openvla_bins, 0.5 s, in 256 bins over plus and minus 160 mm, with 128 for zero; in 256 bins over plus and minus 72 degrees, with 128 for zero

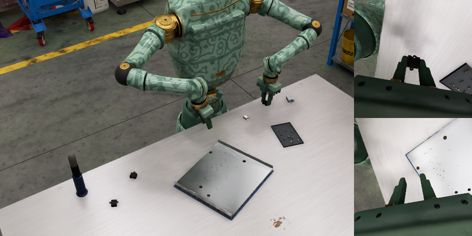R 125 22 1837, 26 65 71, 50 54 -68, 31. L 433 -81 2134, -1 79 62, 62 49 -61, 26. Base. Camera 1380, -5 -77 -64

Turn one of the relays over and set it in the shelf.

196 115 167 164 167 79 73 111 135 82 115 60 138 48 128 128 128
